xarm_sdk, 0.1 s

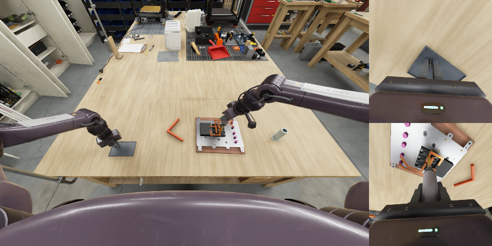R 532 -221 199, 33 19 -92, -50 87 0, 36. L 452 421 15, 0 0 -100, 53 -85 0, 10. Base. Head 0 55. Camera 127 1 725, 57 0 -82, 0 -100 0
right.set_servo_cartesian([531.9, -220.7, 199.2, 179.9, 22.4, -149.9])
right.set_gripper_position(277)
left.set_servo_cartesian([451.8, 421.0, 15.1, 179.8, 0.0, 32.2])
left.set_gripper_position(81)
base.move(0.0, 0.0, 0.0)
head.move(-0.1, 54.9)

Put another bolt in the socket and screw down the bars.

right.set_servo_cartesian([532.0, -220.9, 195.6, 180.0, 22.3, -149.9])
right.set_gripper_position(0)
left.set_servo_cartesian([452.2, 420.8, 15.1, 179.9, 0.0, 32.2])
